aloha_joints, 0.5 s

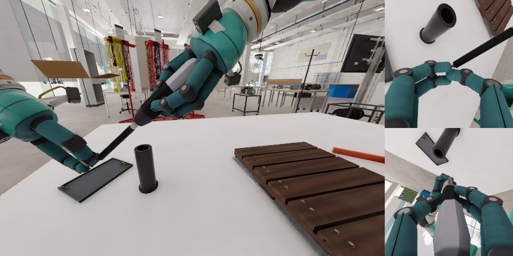R joints 108 66 -86 121 -66 31 33, 408 27 228, -1 74 -67, -84 -37 -40, 18, tips 0 -17 144, 12 17 146, -12 19 146. L joints 79 85 -75 123 -65 41 -87, 397 148 119, 0 -64 -76, -59 -62 52, 0, tips 0 4 129, 12 -4 131, -12 -3 130. Torso joints 438. Base. Head -4 20. Camera 197 -7 256, 94 -7 -34, -8 -100 0
[1.373, 1.491, -1.302, 2.144, -1.128, 0.714, -1.526, 0.00, 0.000, 0.004, 0.129, 0.012, -0.004, 0.131, -0.012, -0.003, 0.130, 1.887, 1.151, -1.504, 2.118, -1.148, 0.544, 0.569, 0.15, 0.000, -0.017, 0.144, 0.012, 0.017, 0.146, -0.012, 0.019, 0.146, 0.438, 0.000, 0.000, 0.000, -0.076, 0.348]

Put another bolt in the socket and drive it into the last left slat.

[1.373, 1.491, -1.303, 2.145, -1.129, 0.715, -1.525, 0.00, 0.000, 0.000, 0.126, 0.012, 0.000, 0.128, -0.012, 0.000, 0.128, 1.852, 1.178, -1.454, 2.128, -1.149, 0.575, 0.398, 0.03, 0.000, 0.009, 0.131, 0.012, -0.006, 0.135, -0.012, -0.004, 0.136, 0.438, 0.000, 0.000, 0.000, -0.074, 0.348]
